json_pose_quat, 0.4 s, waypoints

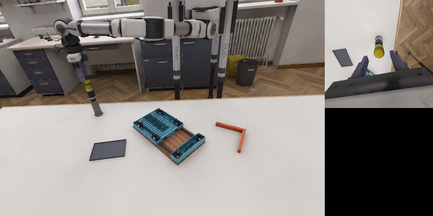R 508 -609 237, 0 0 -100, -97 -23 0, 60. Base. Camera 1264 -155 573, -81 -9 -58, -5 100 -8
{"arm": {"position": [0.508, -0.609, 0.237], "rotation": [0.001, 0.785, -0.620, -0.001], "gripper": 0.060}, "base": [0.000, 0.000, 0.000]}

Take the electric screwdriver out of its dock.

{"arm": {"position": [0.508, -0.607, 0.152], "rotation": [0.000, 0.784, -0.621, 0.000]}}
